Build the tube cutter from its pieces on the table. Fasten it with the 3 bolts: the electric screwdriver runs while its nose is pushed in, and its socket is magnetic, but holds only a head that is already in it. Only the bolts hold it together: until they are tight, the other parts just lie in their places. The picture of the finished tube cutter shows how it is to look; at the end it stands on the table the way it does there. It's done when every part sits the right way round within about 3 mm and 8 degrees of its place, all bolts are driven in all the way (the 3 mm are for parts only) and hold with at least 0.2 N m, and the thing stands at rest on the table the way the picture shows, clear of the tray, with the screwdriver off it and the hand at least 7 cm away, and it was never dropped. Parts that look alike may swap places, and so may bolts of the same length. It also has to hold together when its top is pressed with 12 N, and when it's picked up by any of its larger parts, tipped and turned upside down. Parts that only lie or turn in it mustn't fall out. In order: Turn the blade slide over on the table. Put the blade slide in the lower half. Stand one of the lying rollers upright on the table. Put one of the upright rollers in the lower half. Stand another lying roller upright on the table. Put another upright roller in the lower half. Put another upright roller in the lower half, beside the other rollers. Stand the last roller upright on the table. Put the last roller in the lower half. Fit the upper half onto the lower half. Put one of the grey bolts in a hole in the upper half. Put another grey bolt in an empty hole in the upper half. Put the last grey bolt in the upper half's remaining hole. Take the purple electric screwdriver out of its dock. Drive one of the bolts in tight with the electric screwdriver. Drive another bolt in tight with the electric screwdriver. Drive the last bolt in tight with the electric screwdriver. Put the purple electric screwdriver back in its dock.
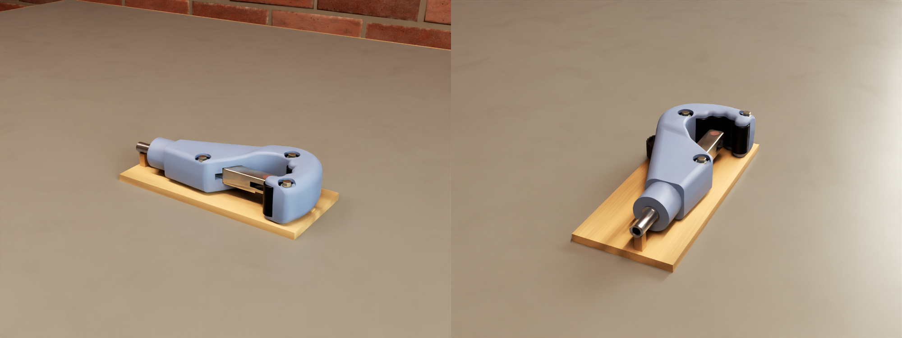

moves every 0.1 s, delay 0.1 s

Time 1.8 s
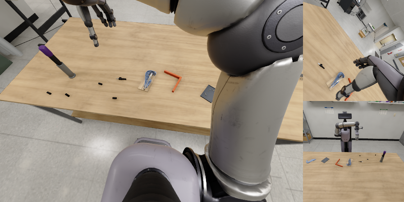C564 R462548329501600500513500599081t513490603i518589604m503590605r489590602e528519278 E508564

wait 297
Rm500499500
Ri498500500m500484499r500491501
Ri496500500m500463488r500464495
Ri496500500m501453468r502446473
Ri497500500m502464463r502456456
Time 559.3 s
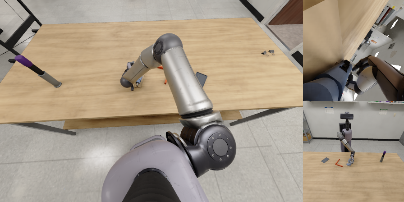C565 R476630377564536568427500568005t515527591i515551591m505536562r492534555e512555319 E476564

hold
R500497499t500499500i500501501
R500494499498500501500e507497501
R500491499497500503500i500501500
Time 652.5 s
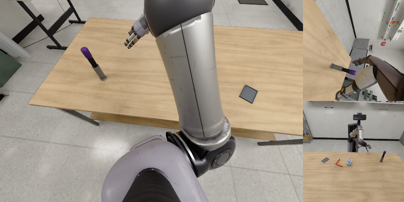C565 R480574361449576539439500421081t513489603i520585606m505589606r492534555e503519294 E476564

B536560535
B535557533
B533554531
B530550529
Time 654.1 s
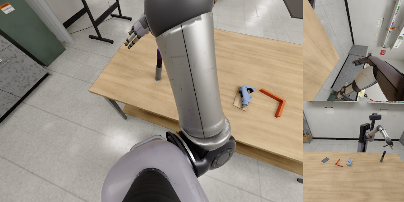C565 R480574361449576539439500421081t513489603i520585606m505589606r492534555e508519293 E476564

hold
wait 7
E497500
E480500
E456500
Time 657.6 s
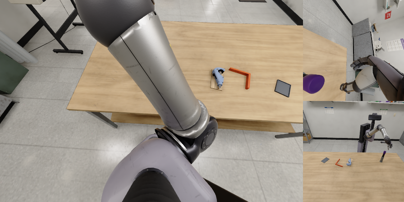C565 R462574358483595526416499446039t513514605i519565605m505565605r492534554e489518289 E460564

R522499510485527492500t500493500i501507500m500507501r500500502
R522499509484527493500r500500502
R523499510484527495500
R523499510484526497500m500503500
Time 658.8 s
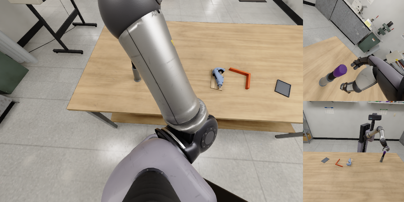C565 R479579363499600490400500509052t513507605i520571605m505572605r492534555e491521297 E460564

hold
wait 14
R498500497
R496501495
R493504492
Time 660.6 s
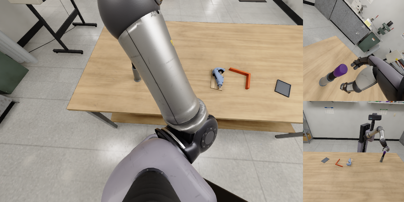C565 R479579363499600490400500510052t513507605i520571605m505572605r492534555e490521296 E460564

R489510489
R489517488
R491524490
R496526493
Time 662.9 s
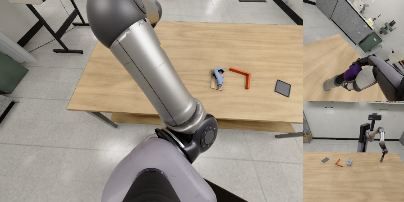C565 R475594358499600490400500509033t513514605i520559605m505560605r492534555e486524296 E460564

Rt500505500i500495500m500501500
Rt500501500i500499500m500499500
Rt500512497i499495498m500493498r500500499
Rt502524493i498489497m500488496r500500497
Rt503532488i498485495m499485494
Rt503530489i498485495m499485494
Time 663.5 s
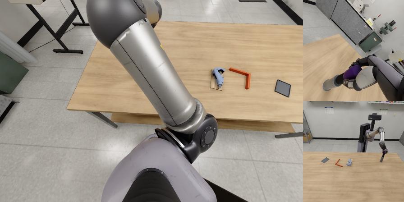C565 R475594358499599490400500509028t513518604i520557605m505559605r492534553e486524296 E460564

Rt503530489i498483495m499483494r500500498
Rr500500498
Rr500500498
Rr500500498
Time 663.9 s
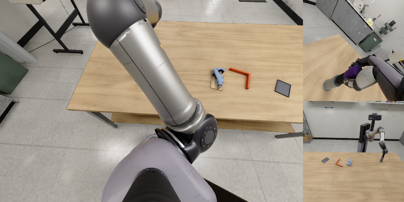C565 R475594358499599490400500509026t513519605i521556605m504559605r492534550e486524296 E460564

Rr500500498
Rr500500498
Rt502530489r500501498
hold
hold
Rr500501499
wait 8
Ri497484494
hold
hold
hold
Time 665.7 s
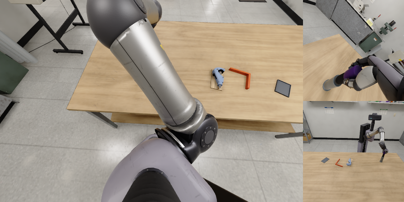C565 R475594358499600490400500509026t513518605i520556605m504558605r492536547e486524296 E460564

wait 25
R500497499
R500493499
R500487499
R500481498m501484493
R500476498
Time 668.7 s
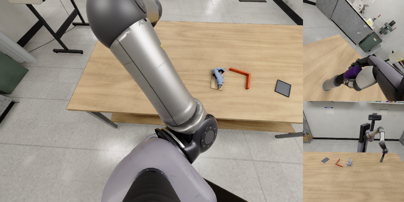C565 R475591358499599490400500509026t513518605i520556605m504558605r492536547e486523295 E460564

R500473498
R499472498
R499472498m499485494
R499473499
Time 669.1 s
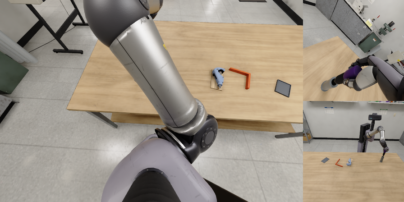C565 R475583358499599490400500509026t513518605i521556605m506558605r492536547e487521292 E460564

R500472500
R500474499
R500474499
R499474498
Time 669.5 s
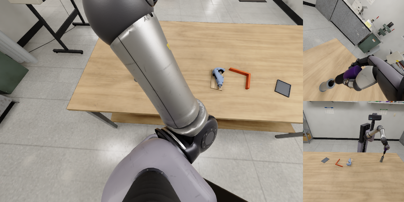C565 R475574358499599490400500509026t513518605i521556605m506558605r492536547e489519291 E460564

R502475498500502500500
R507478498500504500500
R518482498500507500500
R532488498500513500500
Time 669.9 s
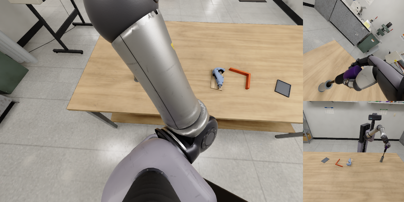C565 R477566358499599490401500512026t513518605i521556605m506558605r492536547e491517290 E460564

R545494497500518500500
R555498496500523500500
R560501496500526500500
R563502496500527500500m498484493
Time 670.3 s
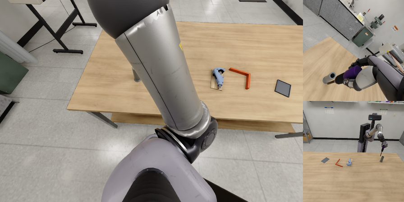C565 R493565358496599490406500533026t513518605i521556605m506558605r492536547e494513287 E460564

R564503497500527499500t503531488e515491497
R564503497500527499500
R564503497500527499500t503531489
R564503498500528499500
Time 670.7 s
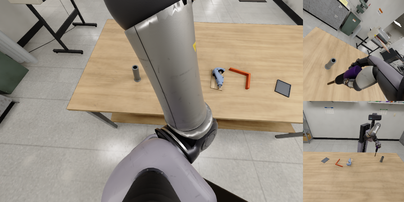C565 R515566357493599492422500562026t513518605i520556605m505558605r492536547e500511287 E460564

R564503498500528499500t503530489
R565503497500528499500
R565504495500527500500
R564505494500527500500
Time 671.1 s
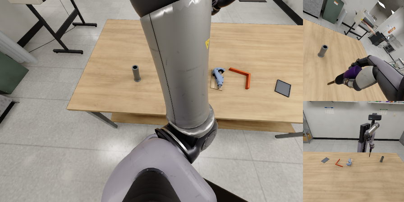C565 R538568356491599494447500585026t514518605i520555605m505558605r492536547e506510290 E460564

R563505495500527499500
R563504496500527499500
R564502497500527499500t501531489
R564502497500527499500e526504515
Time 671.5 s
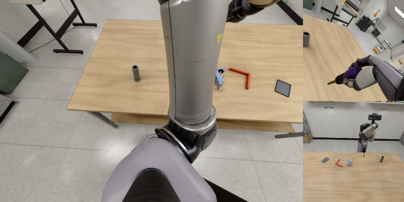C565 R563570355490599498482500598026t514518605i520555605m504558605r492536547e513510296 E460564

R563501497500527499500
R560501496500526499500
R559501496500526499500
R560503497500526499500
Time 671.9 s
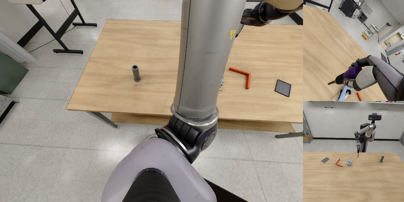C565 R583571354490599500510501599026t513518605i520555605m504558605r492536547e522513301 E460564

R562504497501527499500
R562505498501527499500
R558506498500525499500
R548509499500521499500e528515513
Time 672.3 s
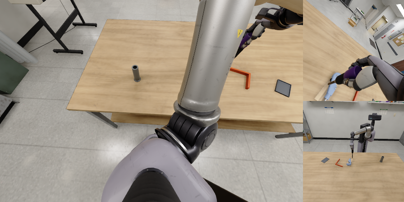C565 R607573353491599504545501589026t513518605i520555605m504558605r492536547e533518308 E460564

R536512499500516500500
R521515499501510500500
R509515499t501530489
R501511500
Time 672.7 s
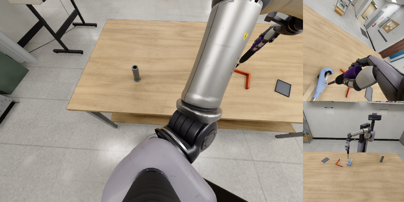C565 R617578353491599505557501582026t513518605i520555605m504558605r492536547e539522311 E460564

R498507500500500499500
hold
hold
hold
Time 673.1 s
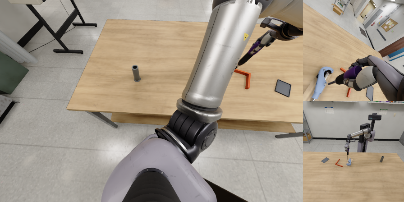C565 R617581353492600505558500582026t513518605i520555605m504558605r492536547e539522311 E460564

R499498499
hold
hold
hold
hold
hold
hold
hold
hold
hold
hold
hold
hold
hold
hold
hold
hold
Rt501530489
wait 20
Rt500530489
R497498500i497484494m501484493
R495498502499500500500
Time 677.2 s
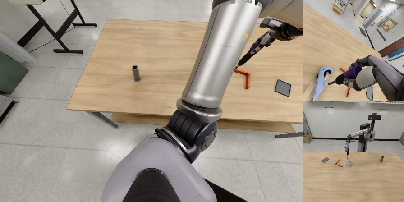C565 R616581354492600505558500582026t512518605i520555605m506558605r492536547e539522311 E460564

R493499504t501530489m500485494
R492500504498500501500t502531489i498485495
R493500503t504531489
R495499502
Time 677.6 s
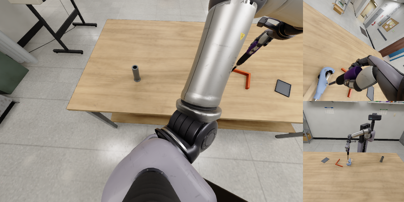C565 R615582355491600504558502582026t510518604i520555605m506558605r492536547e537523312 E460564

Rt505531489
hold
hold
hold
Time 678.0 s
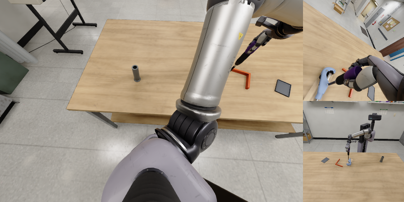C565 R614582355491600503558503582026t511518604i520555605m506558605r492536547e537523312 E460564

hold
Rt505531489
hold
hold
hold
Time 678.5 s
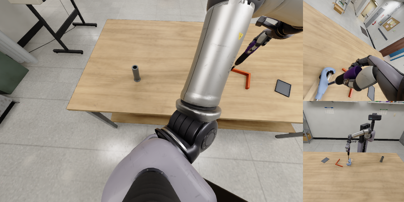C565 R614582355491600503558503582026t513518605i520555605m506558605r492536547e537523312 E460564

Ri497484494
hold
hold
hold
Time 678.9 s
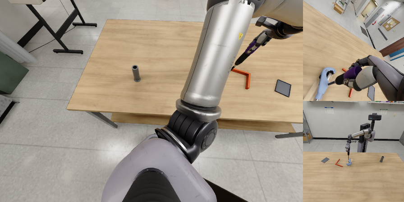C565 R614582355491600503558503582026t513518605i519555605m506558605r492536547e537523312 E460564

hold
hold
Ri499485495
hold
hold
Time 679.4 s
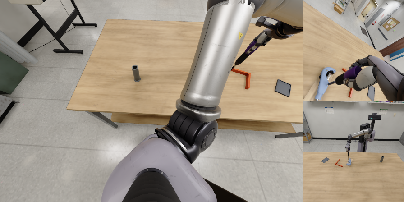C565 R614582355491600503558503582026t513518605i520555605m506558605r492536547e537523312 E460564

Ri497485494
hold
hold
hold
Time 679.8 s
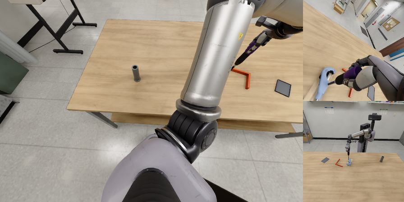C565 R614582355491600503558503582026t513518605i519555605m506558605r492536547e537523312 E460564

hold
Rt502531489
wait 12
Ri499485495
hold
hold
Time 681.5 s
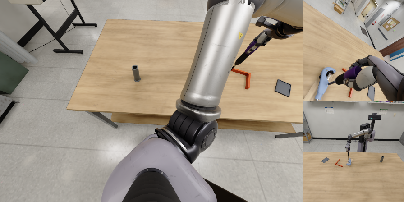C565 R614582355491600503558503582026t513518605i520555605m506558605r492536547e537523312 E460564

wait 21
Rt503531489
hold
hold
hold
hold
hold
hold
hold
hold
hold
hold
hold
hold
hold
R499498500499500499500
R499499500498500499500
R499501500
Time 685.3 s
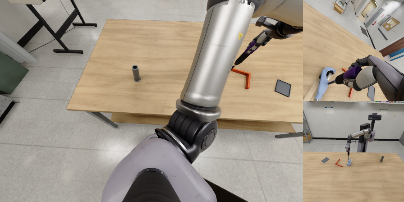C565 R614582355491600503558503582026t513518605i520555605m506558605r492536547e537523313 E460564

R498503500
R499504499
hold
R499501499
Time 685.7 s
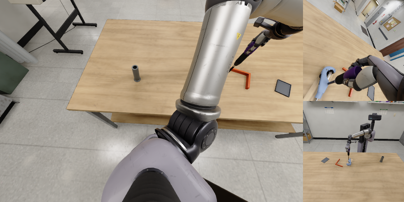C565 R614583355491600502558504582026t513518605i520555605m506558605r492536547e537524313 E460564

R499500499
R499501499
R499501499
R498501499
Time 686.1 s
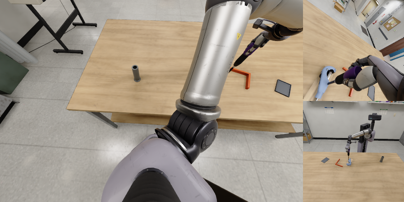C565 R614584355491600502558504582026t513518605i520555605m506558605r492536547e537524313 E460564

R498500499
R498501499
hold
R499501499
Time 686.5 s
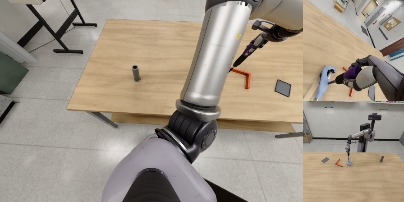C565 R614585355492600502558504582026t513518605i521555605m506558605r492536547e537524313 E460564

R499501499
hold
R499498500
hold
hold
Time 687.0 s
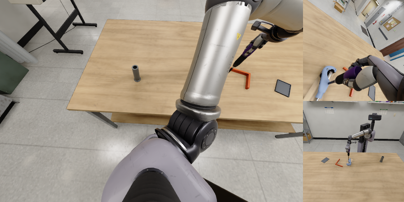C565 R614585355491600502558504582026t513518605i521555605m506558605r492536547e537524314 E460564

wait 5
Rt503531489
hold
hold
hold
R499497499
R499496499
R499494499
R499492499
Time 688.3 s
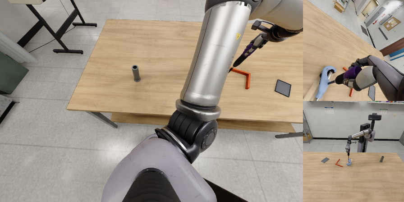C565 R614584355491600502558504582026t513518605i521555605m506558605r492536547e537524313 E460564

R499492499
R499493499
hold
hold
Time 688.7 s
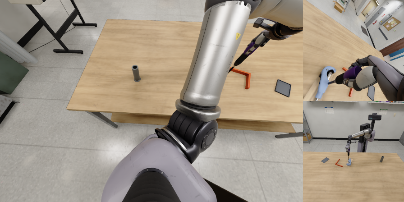C565 R614583355491600502558504582026t513518605i521555605m506558605r492536547e536523313 E460564

hold
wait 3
Rt504531489
hold
hold
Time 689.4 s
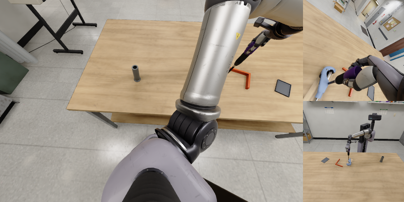C565 R614582355491600502558504582026t514518605i521555605m506558605r492536547e536523313 E460564

Rt502531489
R500499499500501500500
hold
R500500499
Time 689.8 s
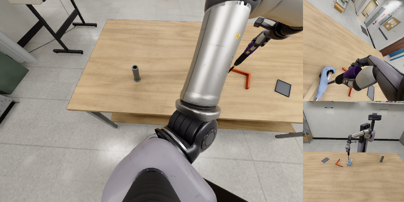C565 R614583355491600502558504581026t514518605i521555605m506558605r492536547e536524313 E460564

R499501499
R499502499
hold
R499501500
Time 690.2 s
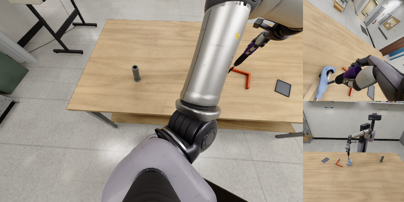C565 R614584355491600502558504581026t514518605i521555605m506558605r492536547e537524314 E460564

hold
R498500500
R498500499t501531489
R499500499
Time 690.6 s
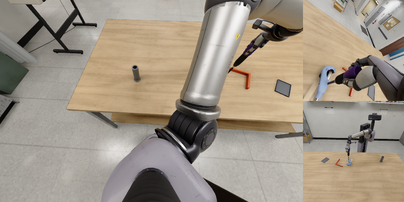C565 R614584355491600502558504581026t514518605i521555605m506558605r492536547e537524314 E460564

R499500499
R499501499
R499501499
R499498499
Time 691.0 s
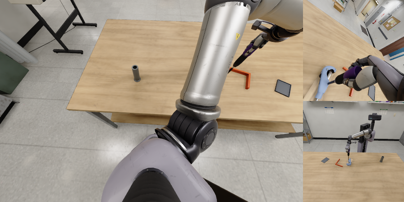C565 R614585355492600502558503581026t514518605i521555605m506558605r492536547e537524314 E460564

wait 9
R499499499
R499501499
R499502499
R499503499
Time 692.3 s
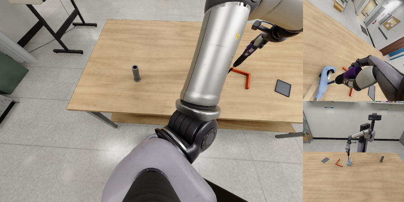C565 R614585355492600502558503581026t514518605i521555605m506558605r492536547e537524314 E460564

hold
hold
R499503500
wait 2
R500502499499501500500
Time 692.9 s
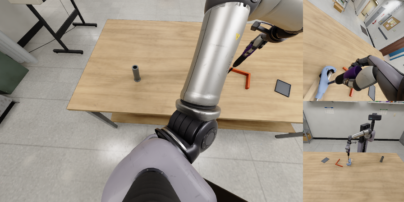C564 R614585356492600502558503581026t514518605i521555605m506558605r492536547e537524314 E460564

hold
R500503499
hold
hold
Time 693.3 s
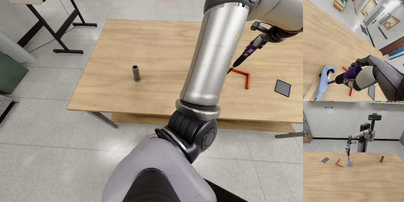C564 R615585356492600501559504581026t514518605i521555605m506558605r492536547e537525315 E460564

hold
hold
hold
R499503499
